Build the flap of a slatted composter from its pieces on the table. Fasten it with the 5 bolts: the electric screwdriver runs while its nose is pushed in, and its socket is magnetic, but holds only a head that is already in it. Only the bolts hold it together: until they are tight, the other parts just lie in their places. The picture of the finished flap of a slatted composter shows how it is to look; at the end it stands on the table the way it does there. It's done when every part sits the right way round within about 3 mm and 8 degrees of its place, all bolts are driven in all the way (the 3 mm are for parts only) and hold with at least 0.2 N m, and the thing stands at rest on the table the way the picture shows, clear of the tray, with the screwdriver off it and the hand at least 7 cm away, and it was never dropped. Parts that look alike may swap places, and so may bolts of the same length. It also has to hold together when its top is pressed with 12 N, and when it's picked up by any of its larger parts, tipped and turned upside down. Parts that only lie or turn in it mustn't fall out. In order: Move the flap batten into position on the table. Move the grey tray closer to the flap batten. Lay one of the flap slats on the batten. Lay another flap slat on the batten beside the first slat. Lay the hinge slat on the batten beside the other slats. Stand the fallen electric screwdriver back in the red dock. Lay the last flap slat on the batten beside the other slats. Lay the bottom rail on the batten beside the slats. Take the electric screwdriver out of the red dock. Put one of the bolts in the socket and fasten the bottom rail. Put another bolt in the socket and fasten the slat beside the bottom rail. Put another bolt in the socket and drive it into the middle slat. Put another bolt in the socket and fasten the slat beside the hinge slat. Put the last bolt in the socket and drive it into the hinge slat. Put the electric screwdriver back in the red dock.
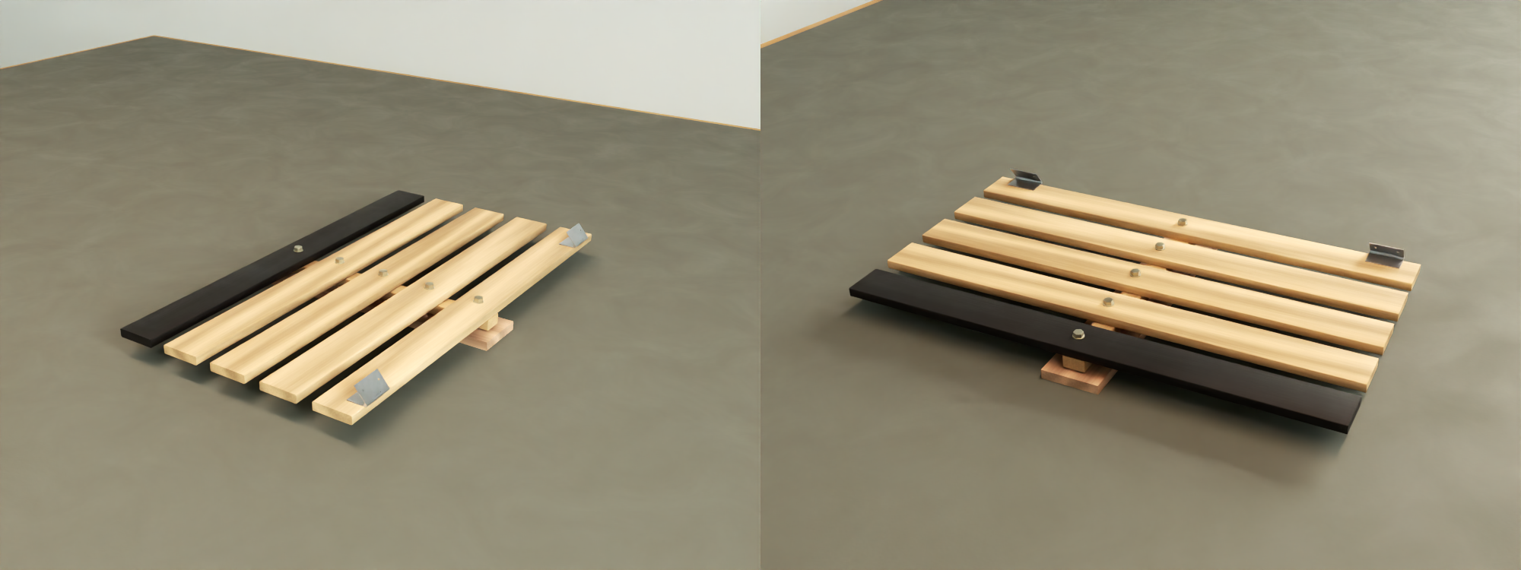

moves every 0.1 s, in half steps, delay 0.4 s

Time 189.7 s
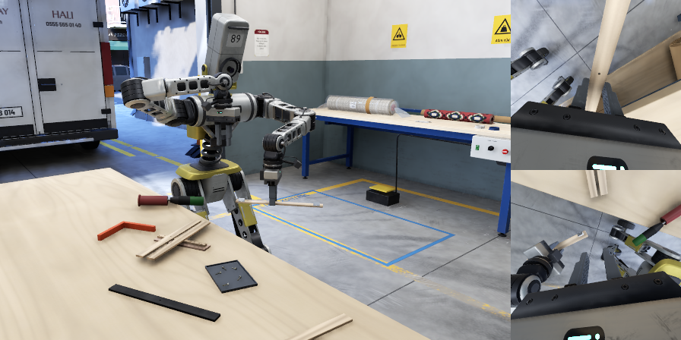C514 R471570623500600500408500539026e401523604 L514622615500600500481499402026e547556678

hold
hold
hold
hold
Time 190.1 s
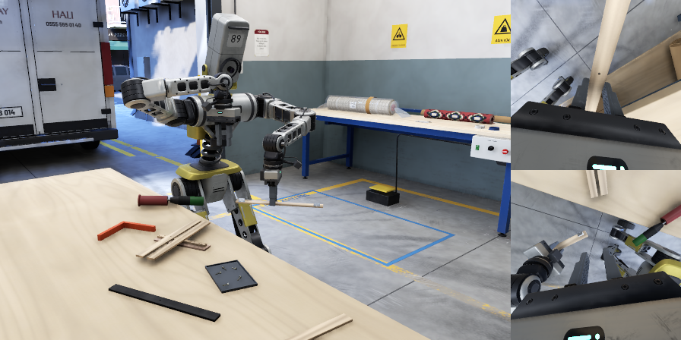C514 R471570623500600500408500539026e401524604 L514622614500600500482500402026e548556678

hold
hold
hold
hold
hold
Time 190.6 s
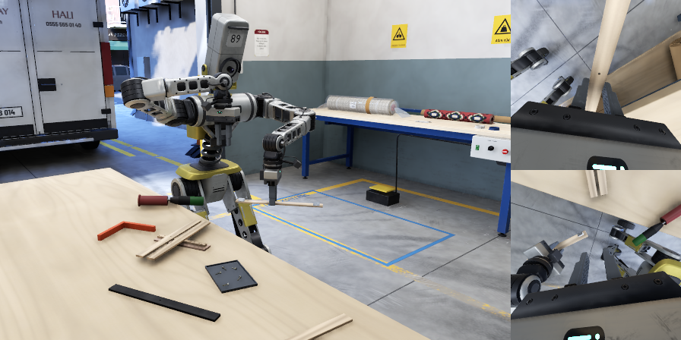C514 R471570623500600500408500539026e401523604 L514622614500600499481499402026e548556678

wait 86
R501502498499502502500 L506500505
R503510490497506503500 L517496517
R508518481495512503500 L534492531
R514528470491520505500 L553490549
R520538462487526510500 L566488561
R526546452484534513500 L574486568
R530552444483538515504 L577484570e564482573
R531556440483540515500 L576484572
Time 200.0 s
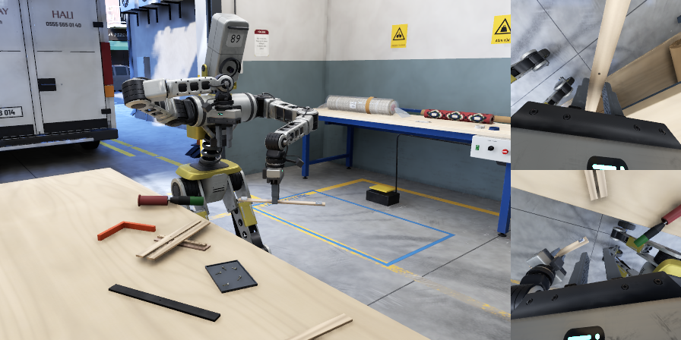C514 R472572621499600498410500543026e403524604 L517621618500600499481499402026e552555681

R531558440483540515508 L574486571
R530556442483542517500e571510498 L572486569
R527556442485542519509 L572486569
R525558443485540519500 L577486570
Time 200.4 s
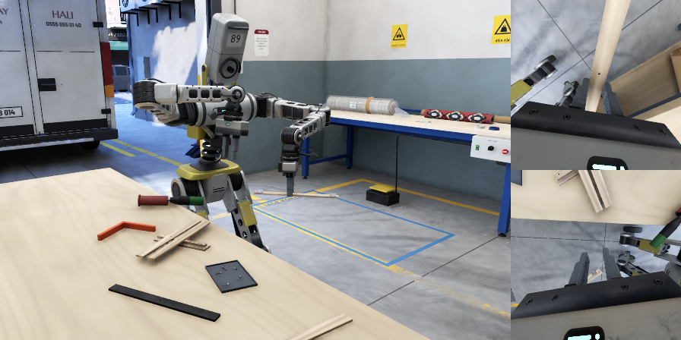C514 R477581611488599489422498563028e413525602 L532618632500600499482499402026e567553695

R524560445486540520511 L577486570
R526556446489538520500 L574486571e520486586
R525550451490536518507 L572488569
R520542460490530515500 L568490566
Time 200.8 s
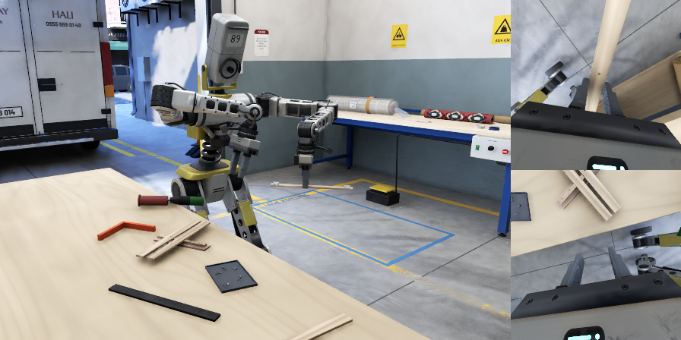C514 R483594599471594484446497584045e428528601 L548615646500600499481499402026e577550713

R517534470493524512503 L560490556
R513524477496516507500 L544492541
R508514484497510503500 L527494524
R504506493499504502500 L511498512
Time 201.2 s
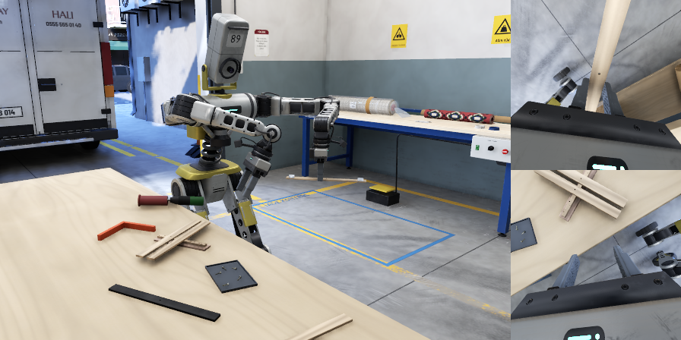C514 R488605587454588488472498596063e445537604 L564612661500600499482499402026e581548731

hold
L500500500
hold
hold
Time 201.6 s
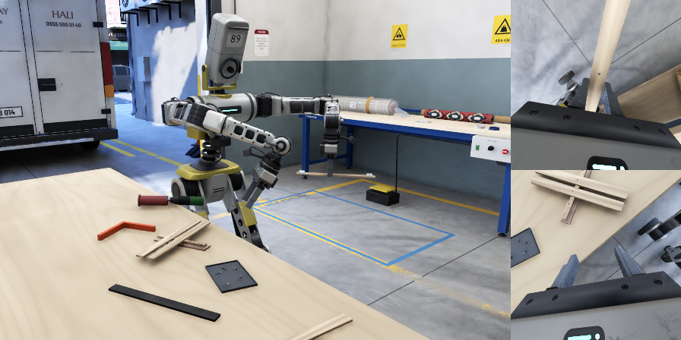C514 R490611582446584492485500599066e454544608 L574611670500600499481499402026e582548742

B496500500
B489500500
B480500500
B470500500
B460500500
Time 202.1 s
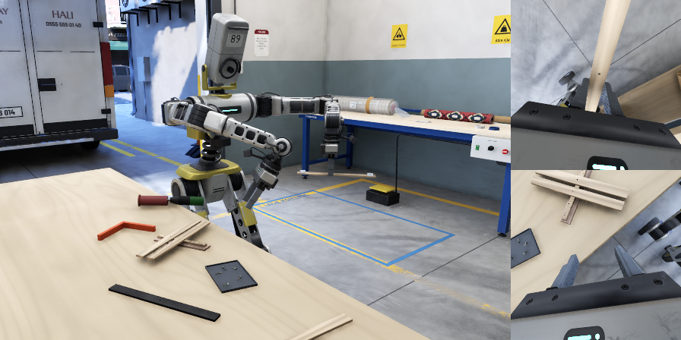C514 R491611582446584492485500599066e454544608 L574610671500600500481500402026e582548743

B452500501
B446500501
B440500500
B436500500
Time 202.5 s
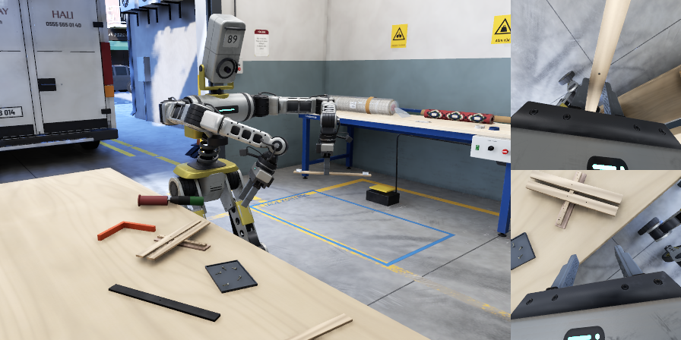C514 R486611588446584492485500599066e450544614 L570611677500600500481500402026e577548749

B432500500
B430500501
B430500501
B431500501
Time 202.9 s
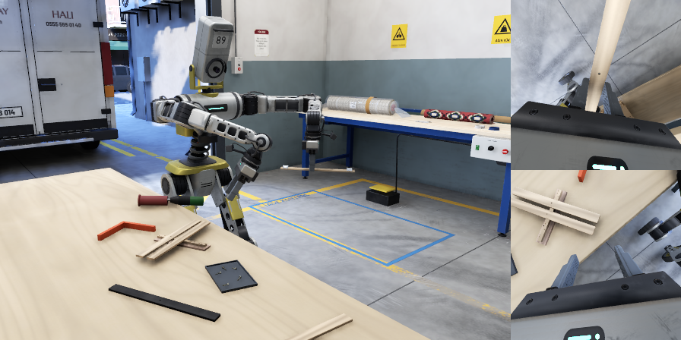C514 R473611606446584492485500599066e437544632 L556611695500600500482500402026e564548767

B433500500
B436500500
B442500500
B448500500
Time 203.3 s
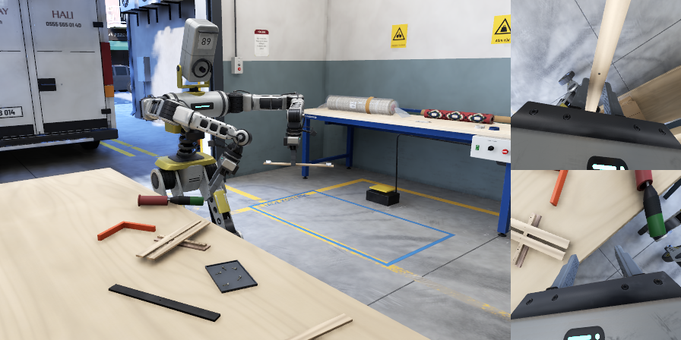C514 R455611630446584492485500599066e419544655 L539610719500600499482499402026e546548791

B455500500
B463500501
B473500501
B482500500
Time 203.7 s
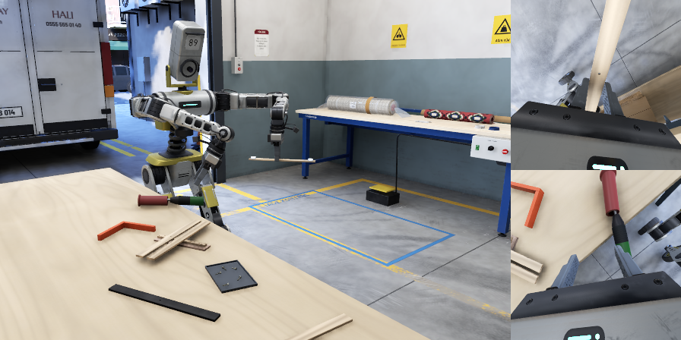C514 R439611652446584492485500599066e402544677 L522610741500600499482499402026e529548813

hold
hold
hold
hold
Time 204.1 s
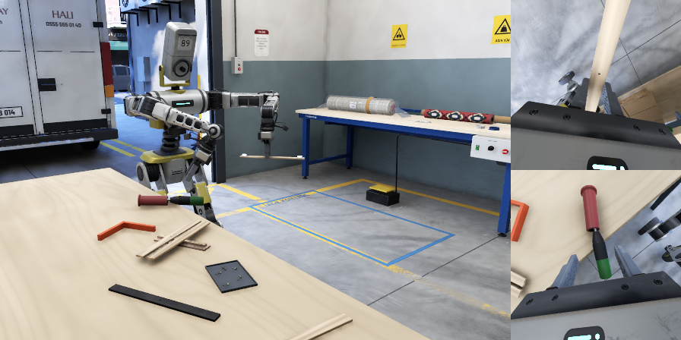C514 R429611665446584491485500599066e393544690 L512610754500600499482499402026e519548826

hold
hold
hold
hold
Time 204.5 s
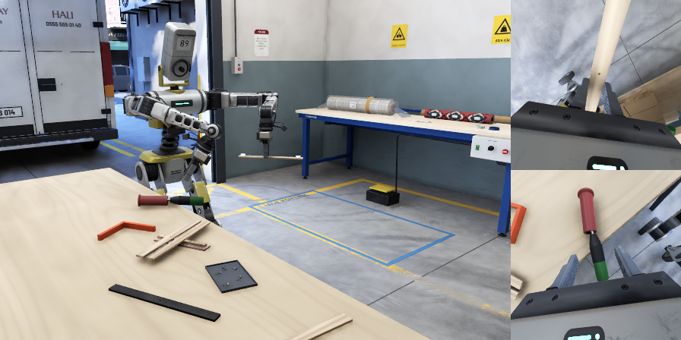C514 R428611666446584492485500599066e392544692 L511611755500600500482500402026e518548827

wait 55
R500500500500500500503
R500510500
R503528500499500502493
R507544498
R510554498499498504496
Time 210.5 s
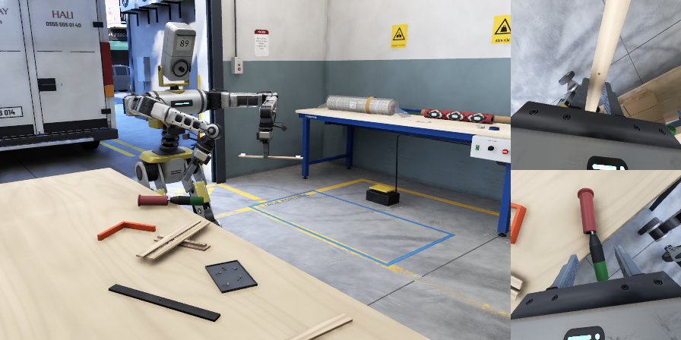C514 R428611666446584492485500599066e392544692 L511610755500600500482499402026e518548827

R510556498
R507554498500498503500
R504544498
R504536498499500502500
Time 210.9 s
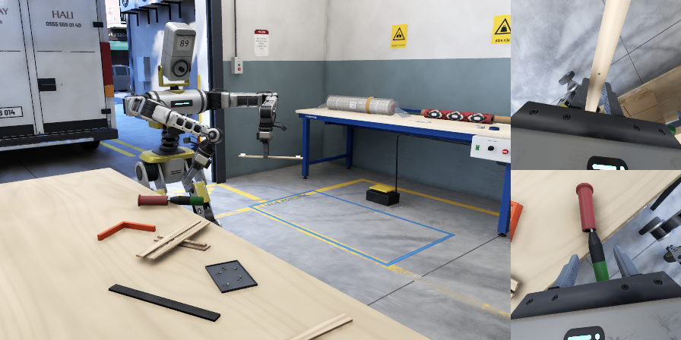C514 R429616666446583491485500599062e394548693 L511610755500600500482499402026e518548827

R503528500
R502524501
R500524500
R500524500
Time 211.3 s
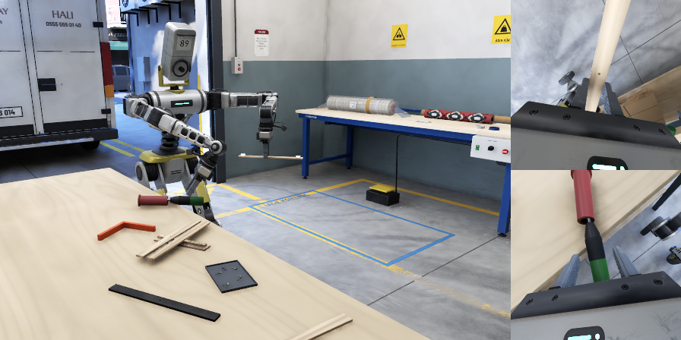C514 R430627666444582491484500599060e399557697 L511610755500600500482500402026e518548827

R500526500
R500524500
R500518500
hold
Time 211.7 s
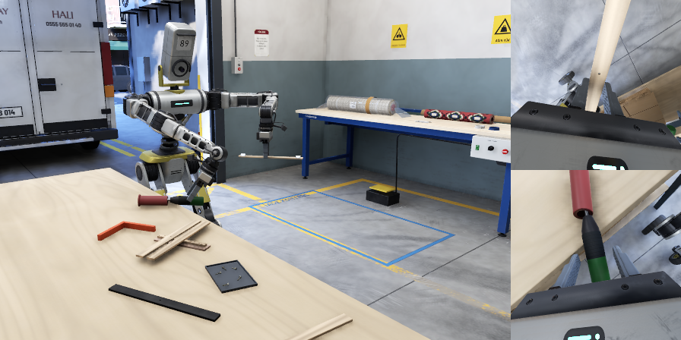C514 R430633666443582491484500599060e401561700 L511610755500600500482499402026e518548827

hold
hold
R500500500
hold
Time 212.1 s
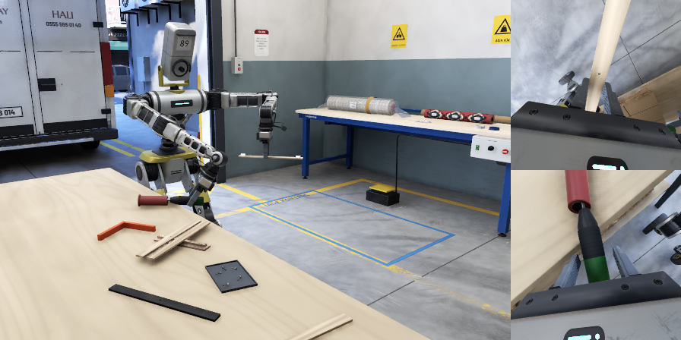C514 R430638666443582491484500599060e403565702 L511610755500600500482499402026e518548827

hold
hold
hold
R500500497
R499500494
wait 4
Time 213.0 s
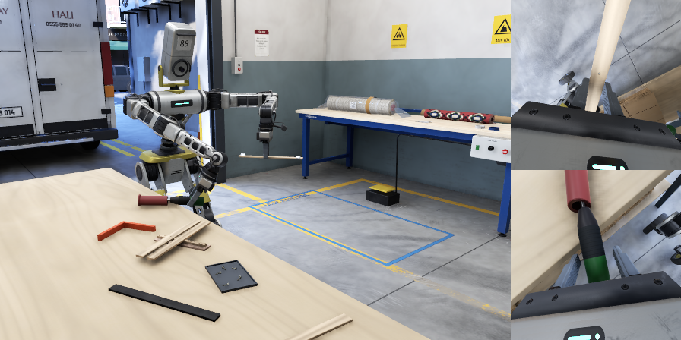C514 R430638665443582491484500599060e403565703 L511610755500600500482499402026e518548827

hold
R500500500500500500460
R500500500500500500460
R500500500500500500460
R500500500500500500463
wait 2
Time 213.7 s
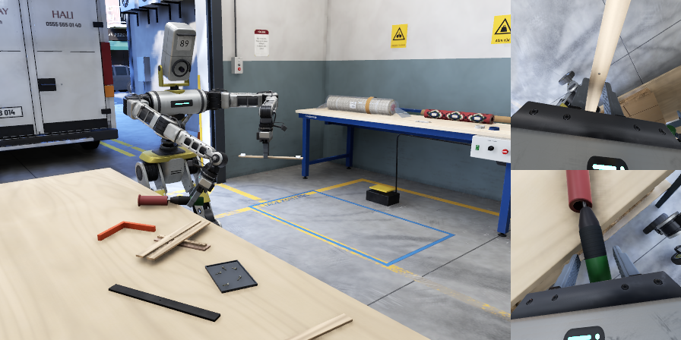C514 R430638665443582491484500599059e403566703 L511610755500600500482499402026e518548827

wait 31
R500494500501500496500
R500482500502500488500
R497468497503500484500e451446450
R494454498504500480500
R492450501505502478500
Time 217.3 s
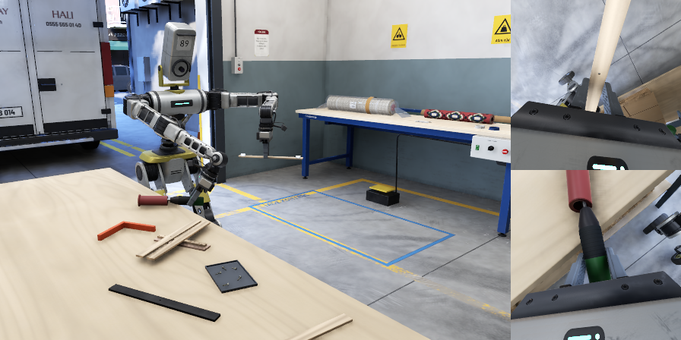C514 R430638665443582491484500599037e403566703 L511610755500600500482499402026e518548827

R489446501505504481500
R486444499503502484500
R484444497503500484500
R484446497503500484500
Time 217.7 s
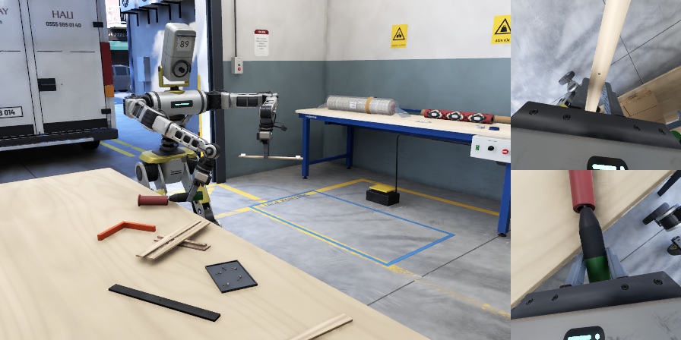C514 R430632664458590492482501598036e393556693 L511611755500600500482500402026e518548827

R483448496501500486500
R480448496503500484500
R478448495503500484500e442472492
R477452494503500484500
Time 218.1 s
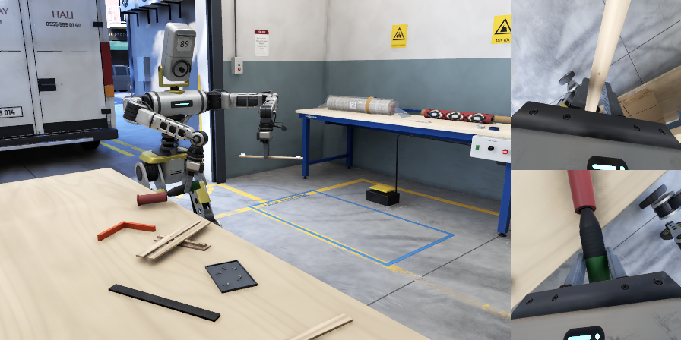C514 R428623665475597496484500599037e377548686 L511610755500600500482500402026e518548827

R475454493503500484500
R472456493501500483500
R469456493501500483500
R468458492503500484500
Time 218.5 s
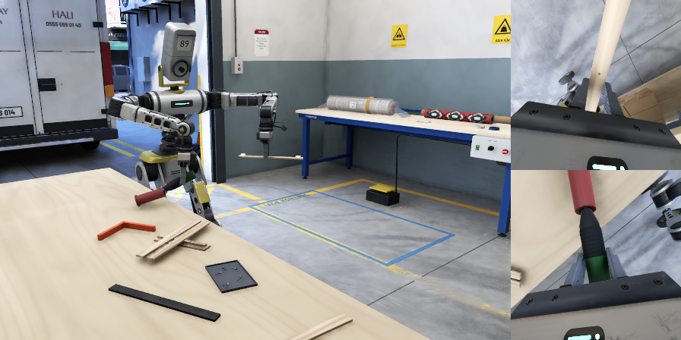C514 R425615664492600499484500599037e363543683 L511610755500600500482500402026e518548827

R466458491504498483500
R465462489502498481500
R463464488501500483500
R465470489501500486500
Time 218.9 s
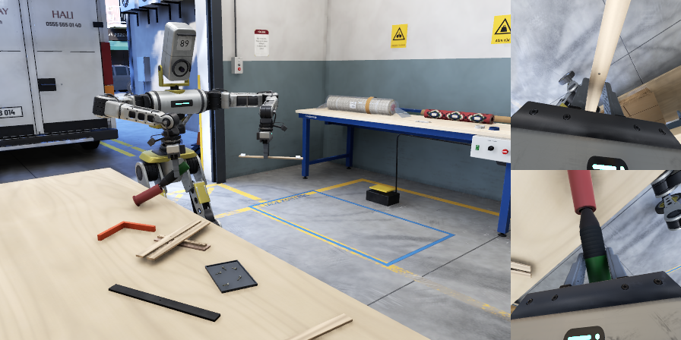C514 R420607664510599501484500599037e348541683 L511611755500600500482500402026e518548827

R469474490502498488500
R478482492499498494500
hold
R494494495497500503500
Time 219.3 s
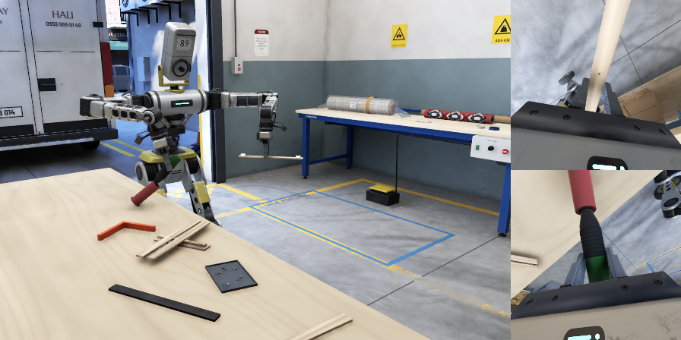C514 R414601662527596504484500599037e333542686 L511610755500600500482499402026e518548827

hold
hold
hold
hold
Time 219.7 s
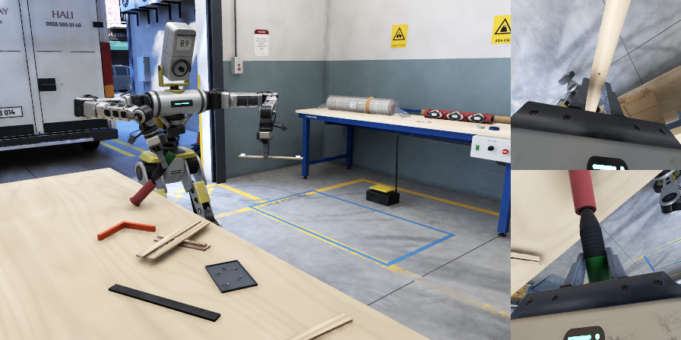C514 R410598662533594506484500599037e326543688 L511611755500600500482500402026e518548827

hold
hold
hold
hold
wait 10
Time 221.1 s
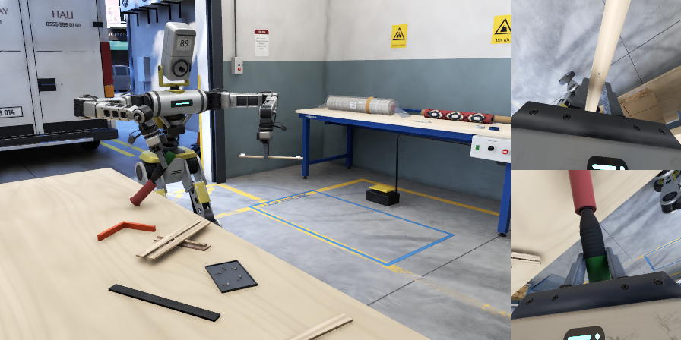C514 R410598662534594506484500599037e326543688 L511610755500600500482500402026e518548827

hold
hold
hold
hold
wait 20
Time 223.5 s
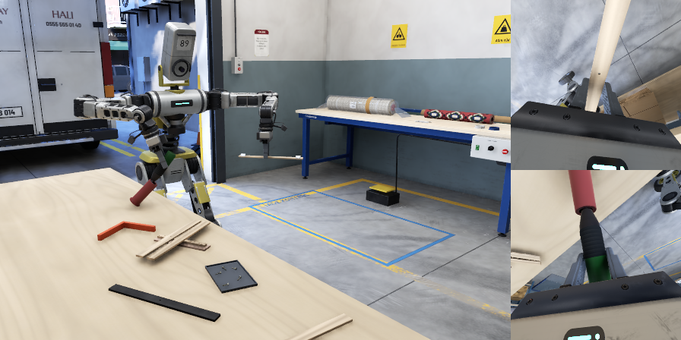C514 R410598662534594506484500599037e326543688 L511610755500600500482500402026e518548827

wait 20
R487490494500498497500
R476484491500498490500
R465478489503500484500
R460476488502500481500
R458476489501500480500
R456478487501500480500
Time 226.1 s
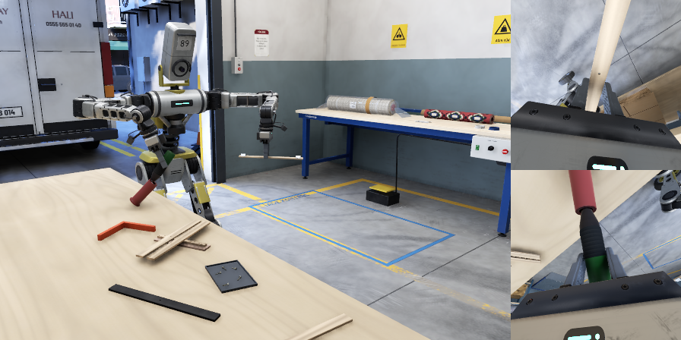C514 R409597662538592506484500599037e325543689 L511611755500600500482500402026e518548827

R455480489504500480500
R456484490505498478500
R456486490503498477500
R458490492502500476500
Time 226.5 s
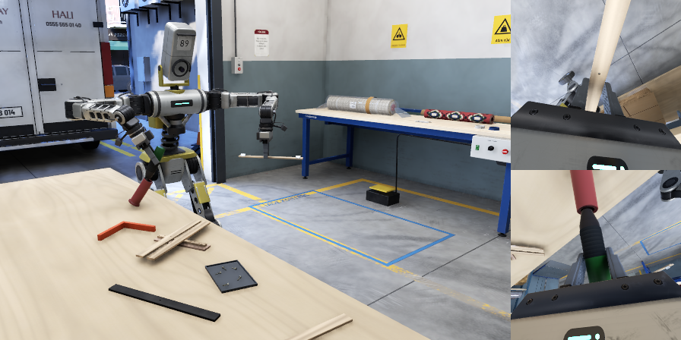C514 R402593660552585508484500599037e314545695 L511610755500600500482499402026e518548827

R458490492503500474500
R458492492505500475500
R464494494506498471500
R465498492503500471500
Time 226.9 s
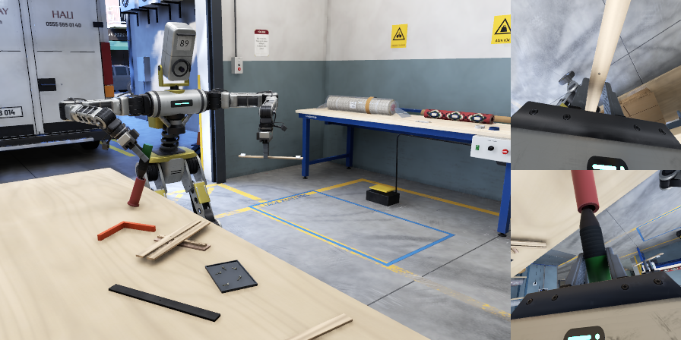C514 R392590658566575511484500599037e305546701 L511610755500600500482499402026e518548827

R469498490500500474500
R472500493501500483500
R483498496502500491500
hold
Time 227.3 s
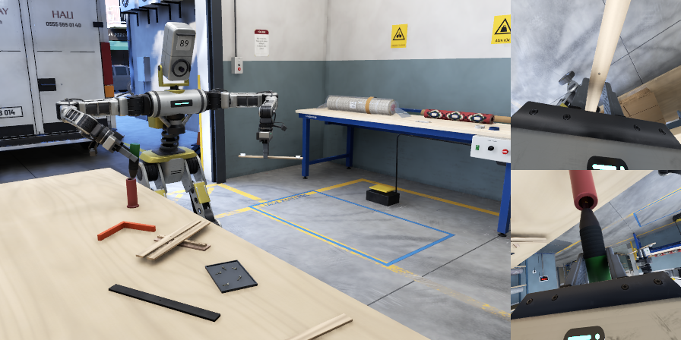C514 R383589657578562514483499599037e299547708 L511610755500600499482499402026e518548827

R500498500
hold
hold
hold
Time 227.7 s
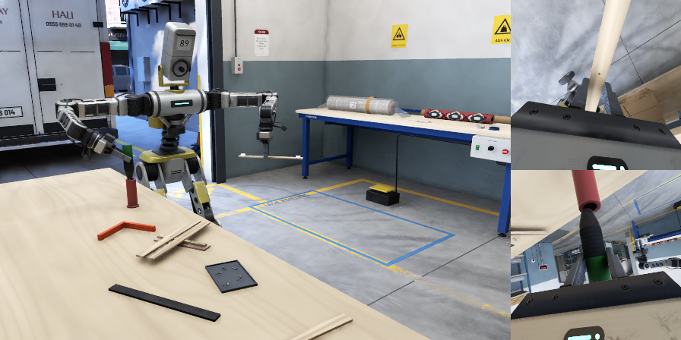C514 R378589656584552514483500599037e297547710 L511610755500600500482500402026e518548827

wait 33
R501498506498500499500
R502500510500500497500
R503500513
R501502508
R500506503501500498500
R500508500
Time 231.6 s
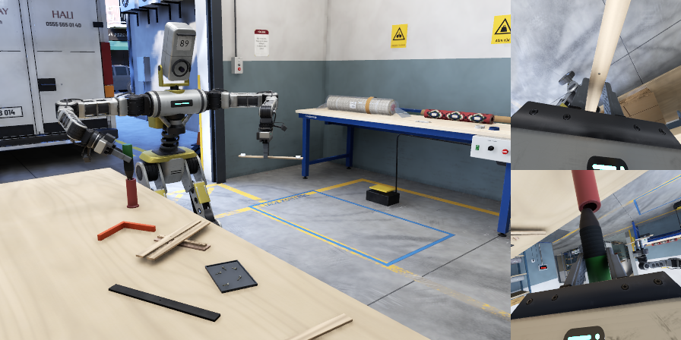C514 R378589656584553514483500599037e297547710 L511610755500600500482500402026e518548827

R500508500
R499508502
R499508502
R500506500
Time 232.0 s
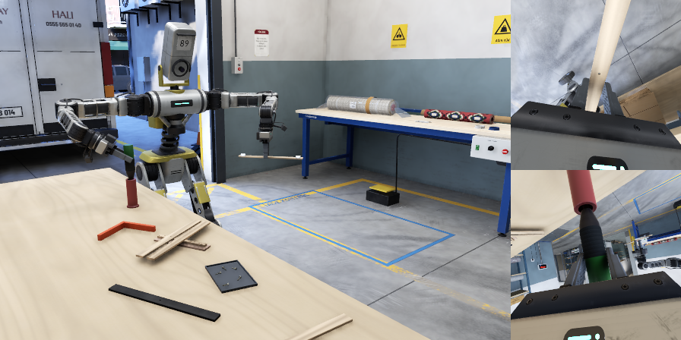C514 R379590658585551514483500599037e296547711 L511610755500600500482499402026e518548827

R502504501
R502504501
R502496501
hold
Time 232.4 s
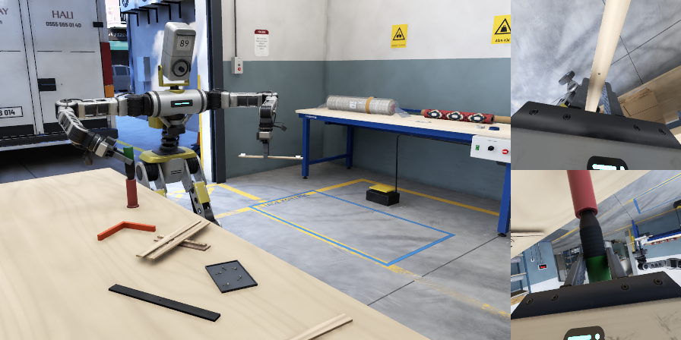C514 R379592658585551514483500599037e297548711 L511610755500600500482500402026e518548827

R502496501
hold
hold
hold
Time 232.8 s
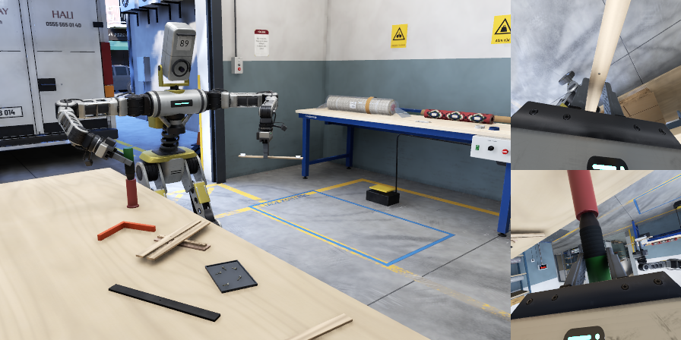C514 R379593658584552514483500599037e297548711 L511610755500600500482499402026e518548827

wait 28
R502498501501500498527
hold
hold
R500502500
hold
hold
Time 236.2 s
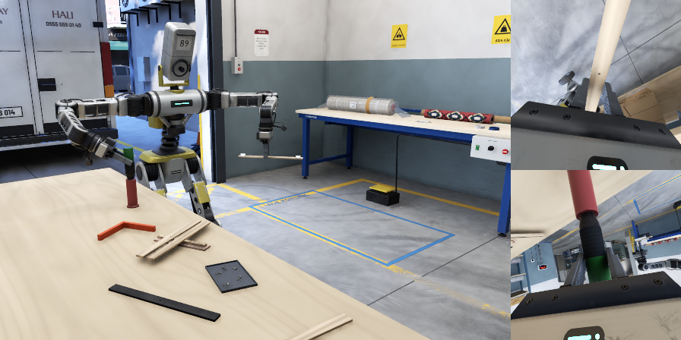C514 R379593658584552514483500599037e297548711 L511610755500600500482500402026e518548827

hold
hold
hold
hold
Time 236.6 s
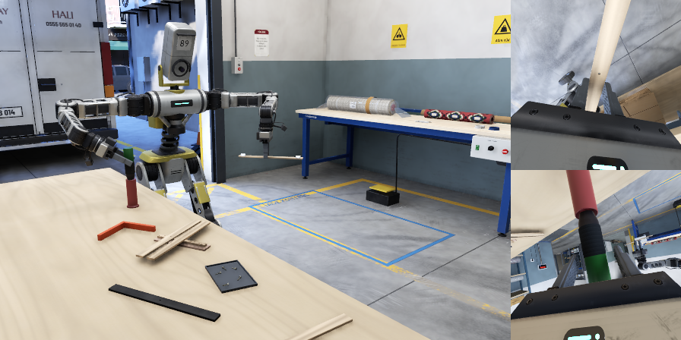C514 R379593658585551515483499599064e297548710 L511610755500600500482499402026e518548827

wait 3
R491494498
R475484495
R457474493
R445470491
R445462491
R449456492
R464438494
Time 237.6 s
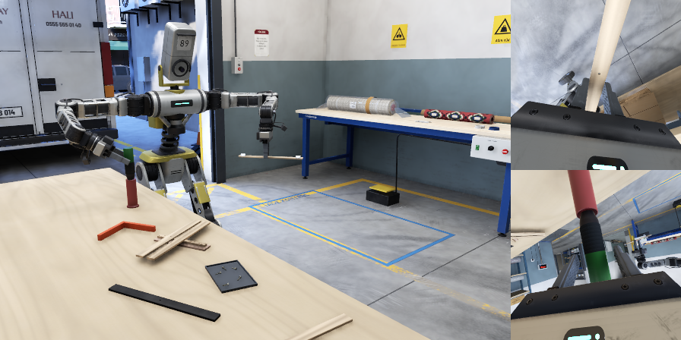C514 R375590657585551515483499599064e296547711 L511610755500600500482499402026e518548827

R481416498
R502404507497496503500
R518408520494490511500
R536432542491480521500
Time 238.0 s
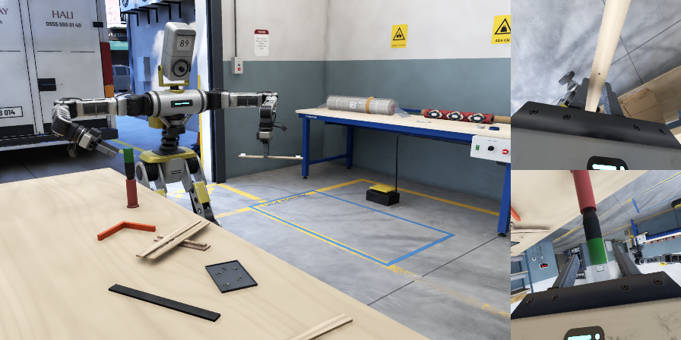C514 R364582656585551515484499599064e294547715 L511610755500600500482499402026e518548827

R553466564486468530500
R565494579484460536500
R568504584481458539500
R567506583478458539500
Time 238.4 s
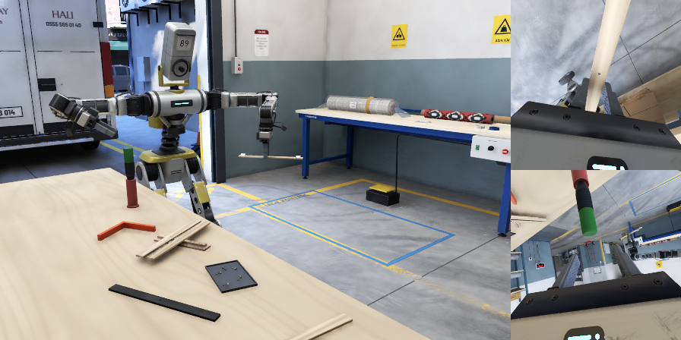C514 R365563658581556517479501598064e293546715 L511610755500600500482500402026e518548827

R565506581475458537500
R565508579474458535500e564480444
R565508576471458533500
R564506573469458529500e587468444
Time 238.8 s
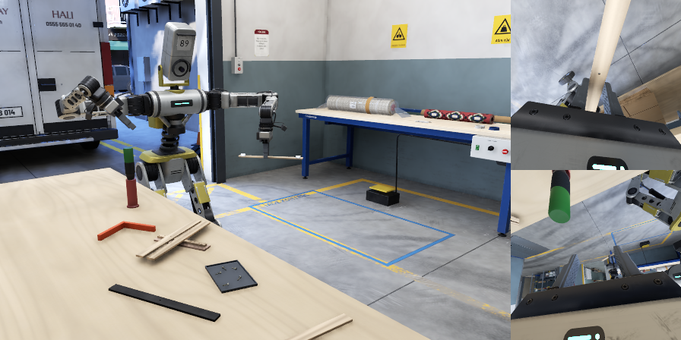C514 R379561675556578528452504587064e299545708 L511610755500600500482500402026e518548827

R564506573467458528500 Le500508500
R559504566469462526500e605462457
R553502556472466521500
R541500541479474516500
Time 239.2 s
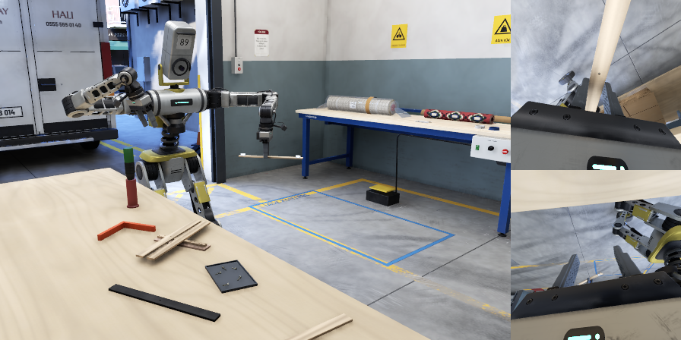C514 R393563691526594522426504568064e312541696 L511610755500600500482500402026e518547827

R528502528487482510500e558472493
R516502515492490506500
R506500508
hold
